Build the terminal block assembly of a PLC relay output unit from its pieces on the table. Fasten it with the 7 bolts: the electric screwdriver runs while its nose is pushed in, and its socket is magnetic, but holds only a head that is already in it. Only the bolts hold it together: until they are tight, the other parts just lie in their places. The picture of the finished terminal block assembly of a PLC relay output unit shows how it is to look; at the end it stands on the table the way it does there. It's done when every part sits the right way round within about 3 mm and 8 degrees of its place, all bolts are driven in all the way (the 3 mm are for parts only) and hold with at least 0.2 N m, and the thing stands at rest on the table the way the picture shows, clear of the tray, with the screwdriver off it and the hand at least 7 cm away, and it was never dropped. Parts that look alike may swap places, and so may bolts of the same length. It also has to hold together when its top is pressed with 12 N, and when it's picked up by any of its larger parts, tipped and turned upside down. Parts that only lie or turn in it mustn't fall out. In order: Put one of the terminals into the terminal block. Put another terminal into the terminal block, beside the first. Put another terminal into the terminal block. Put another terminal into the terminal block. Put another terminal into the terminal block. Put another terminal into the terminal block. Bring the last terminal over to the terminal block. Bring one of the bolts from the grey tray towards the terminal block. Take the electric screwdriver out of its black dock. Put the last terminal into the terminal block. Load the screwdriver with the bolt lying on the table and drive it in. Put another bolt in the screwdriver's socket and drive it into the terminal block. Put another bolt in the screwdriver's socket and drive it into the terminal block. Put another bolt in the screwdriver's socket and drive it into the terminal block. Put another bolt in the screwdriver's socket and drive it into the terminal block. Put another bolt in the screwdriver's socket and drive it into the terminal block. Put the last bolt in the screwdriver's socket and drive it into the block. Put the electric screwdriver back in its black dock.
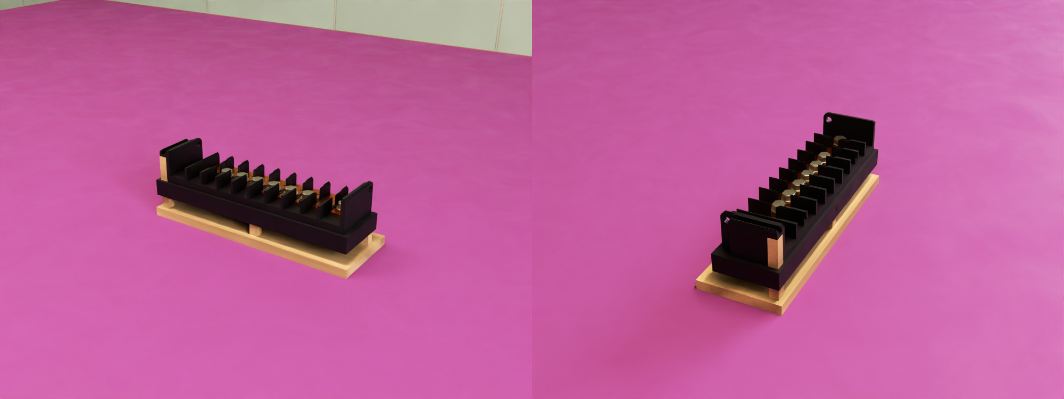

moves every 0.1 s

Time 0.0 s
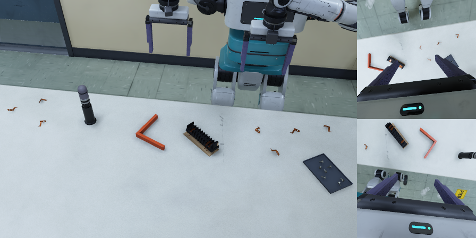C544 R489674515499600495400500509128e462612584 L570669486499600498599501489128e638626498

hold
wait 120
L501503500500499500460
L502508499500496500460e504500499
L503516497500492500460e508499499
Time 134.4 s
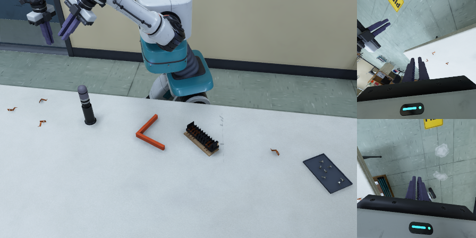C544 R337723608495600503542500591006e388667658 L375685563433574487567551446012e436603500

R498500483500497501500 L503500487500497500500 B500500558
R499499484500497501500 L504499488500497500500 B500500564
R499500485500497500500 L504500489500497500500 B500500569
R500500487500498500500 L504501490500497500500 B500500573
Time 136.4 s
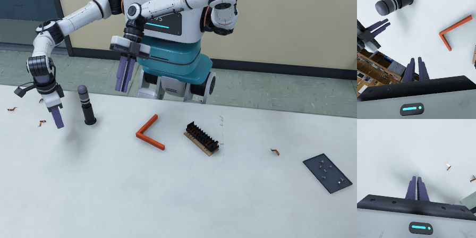C544 R387723466495600497444500583006e370667539 L445685475477574436581551530012e528604493

R485500513500504500500 L486500506500504500500 B500500510
R485500514500503500500 L485500506500504500500e490499504
R487500513500503500500 L487500505500503500500
R491500509 L492499504500502500500
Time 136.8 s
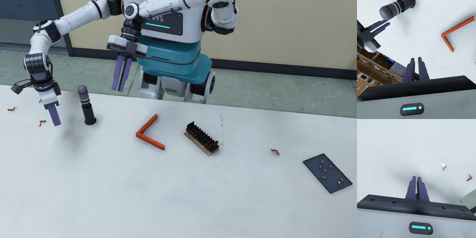C544 R382723470494600497447500585006e365667543 L441685476474574437582551526012e526604495

R496500504500501500500 L496500502
hold
R500500500
R500500500 L500500500
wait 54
L501500500500500500505
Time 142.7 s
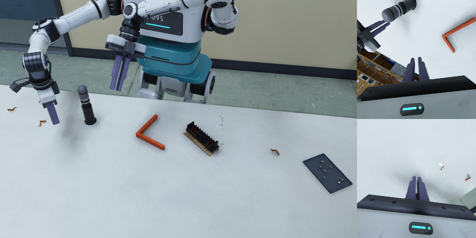C544 R381723471494600497448500585006e365667544 L440685477474574438582551526012e525604495

L505501499502497502500
L512503498504493505500
L523507497507487509497
L532510496510481512500
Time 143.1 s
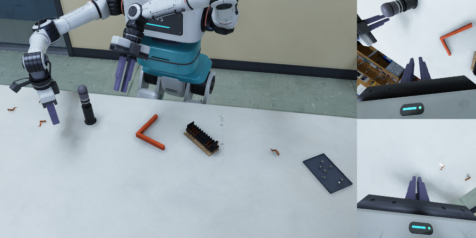C544 R381723471494600497448500585006e365667545 L445686476475575439574555538017e530605493

L539513494513476515500
L544515492515472517500e544510490
L548514492515470517500
L550512494515469516500
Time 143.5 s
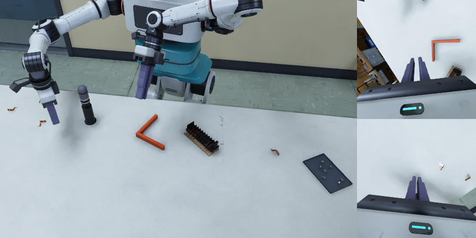C544 R381723471494600497448500585006e365667545 L460690473478581446542558570014e550609489

L550512494515468515500
L549513493515467514500e549518505
L548514493514467513500
L548514493513467512500
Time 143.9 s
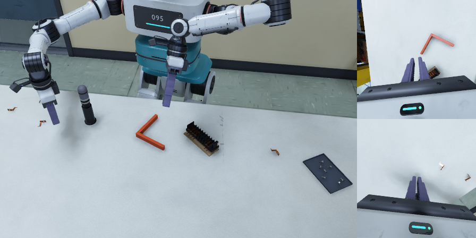C544 R381723471495600497448500585006e365667545 L484695468483588456482541590014e573618490

L549514493513466511500
L549514493513466511500e543526519
L549513492512465510500
L550511491512465508500
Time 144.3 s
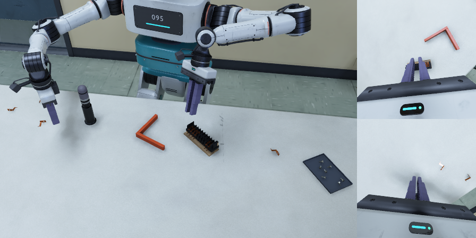C544 R381723471494600497448500585006e365667545 L505701463486593467432516572014e593631499

L550512491512465507500
L549513492511464507500
L550513492510464506500
L551513493510464505500
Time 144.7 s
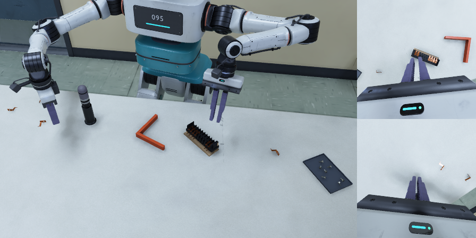C544 R381723471494600497448500585006e365667545 L529706458490597478404496527014e606645510

L549514494510464504500
L548515495509463502500
L547514494509463501500
L547513493509463501500
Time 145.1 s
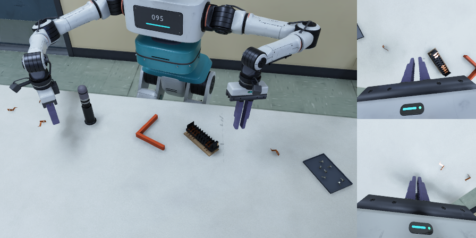C544 R381723471494600497448500585006e365667545 L552713454494599488405490469014e612655519

L547512492508463500500
L547511492507463499500
L544512493506467499500
L539515494505472498500
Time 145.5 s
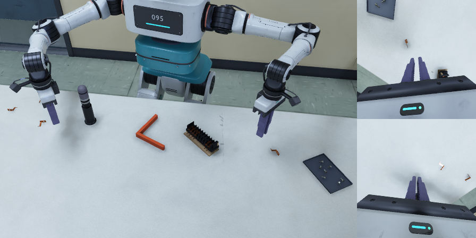C544 R381723471494600497448500585006e365667545 L575719452496600498436496423014e613659522

L529517496504479498500
L518516497502487498500
L508513499501493498500
L502509500500498499500
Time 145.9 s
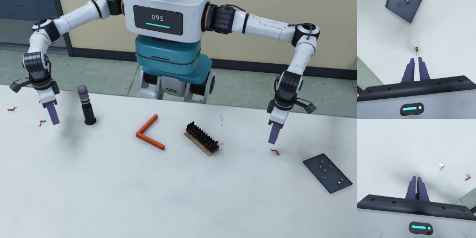C544 R381723471494600497448500585006e365667545 L585726451499600502456501410014e613659522

L500505500
L500502500
hold
hold
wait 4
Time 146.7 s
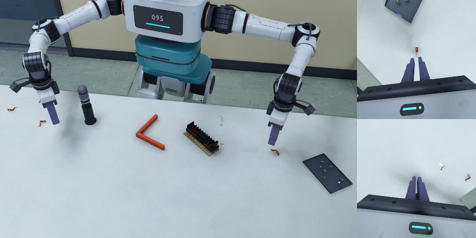C544 R381723471494600497448500585006e365667545 L585727451499600501455501410014e613659523

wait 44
L500501500
L501505500500502500500
L502510500500505500500
L503514499500507500500
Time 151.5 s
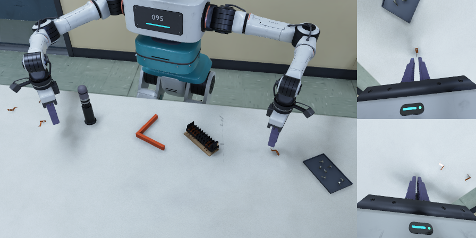C544 R381723471494600497448500585006e365667545 L585731451499600501451501413014e613659523

L503515499500507500500
L502514500500505500500
L500512500
L500509500
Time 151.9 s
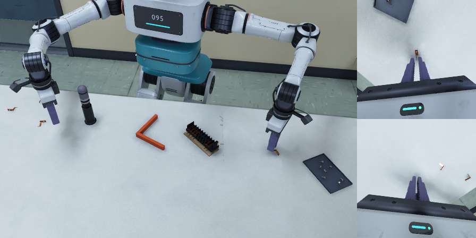C544 R381723471494600497448500585006e365667545 L585737450499600502446501416014e613659522

L501506500
L500504500
L500503500
L500503500
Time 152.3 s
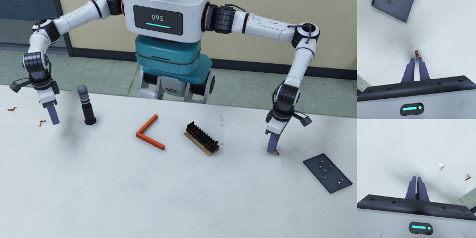C544 R381723471494600497448500585006e365667545 L586738450499600501446501416014e613659522

hold
hold
L500500500500500500486
hold
hold
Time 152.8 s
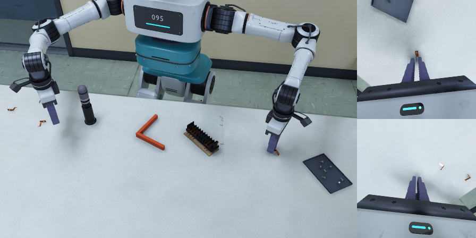C544 R381723471494600497448500585006e365667545 L586739450499600501446501416002e613659522

hold
hold
hold
hold
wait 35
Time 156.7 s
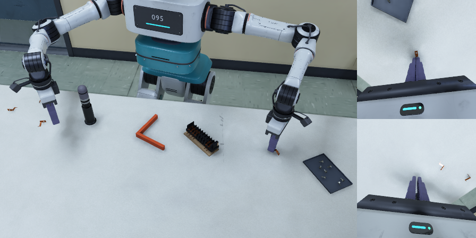C544 R381723471494600497448500585006e365667545 L586739450499600501446501416000e613659522

L500498499500499500500
L500497499500496500500
L500496499500490500500
L501497500500484500500
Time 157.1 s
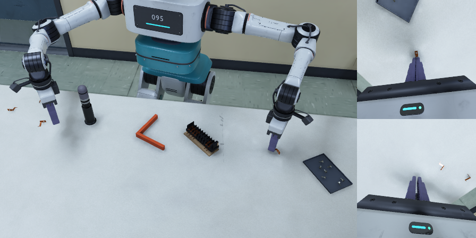C544 R381723471494600497448500585006e365667545 L586737450499600501455501411000e613659522

L501499500500482500500
L500501500500483500500
L500503500500488500500
L500503500500493500500
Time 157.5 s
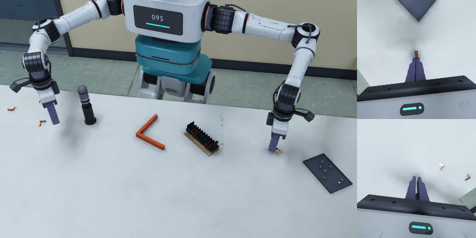C544 R381723471494600497448500585006e365667545 L587738451498600501476501403000e613659522

L501503500
L500503500500500500514
L500502500500500500500
hold
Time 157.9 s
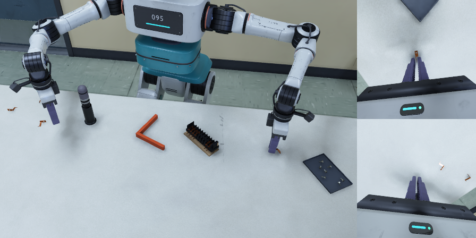C544 R381723471494600497448500585006e365667545 L587739451498600501478501403015e613659522

hold
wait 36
L500498500
L499495500
L499492500
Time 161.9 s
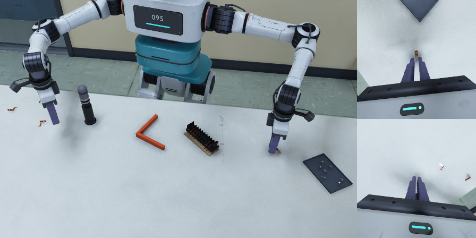C544 R381723471494600497448500585006e365667545 L587738451498600501477501403015e613659522

L499488500501500501500
L500486500501501504500
L501486500502501508500
L503489500504501512500
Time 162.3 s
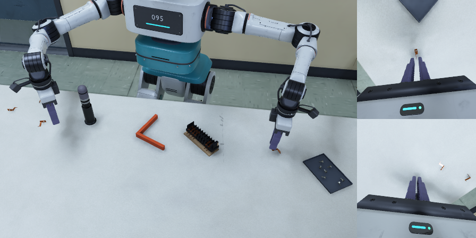C544 R381723471494600497448500585006e365667545 L587732451492600503477501403015e613659523

L503493499506501517500
L503496499507501520500
L504497500507502520500
L504496500506502521500
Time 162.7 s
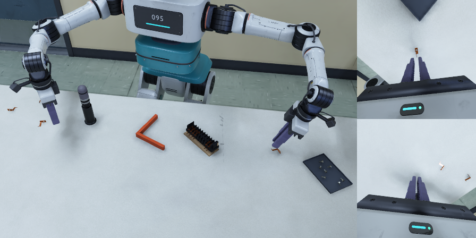C544 R381723471494600497448500585006e365667545 L588731451465593513474504404015e612657520

L505495500506501521500
L505495499505501520500
L504496498505501518500
L503496498504501513500
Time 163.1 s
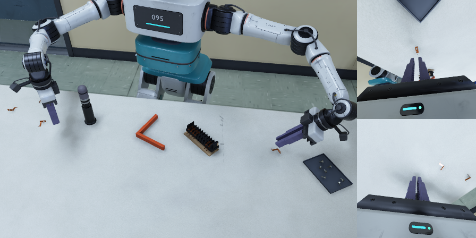C544 R381723471494600497448500585006e365667545 L590730451441578521471503404015e606655508

L502497498502500509500
L501499500501500505500
L500500500
L500500499500500500500
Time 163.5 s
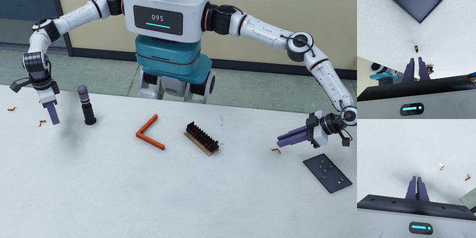C544 R381723471494600497448500585006e365667545 L590730451432570524470503405015e603657503

hold
hold
hold
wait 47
L499501500500499500500
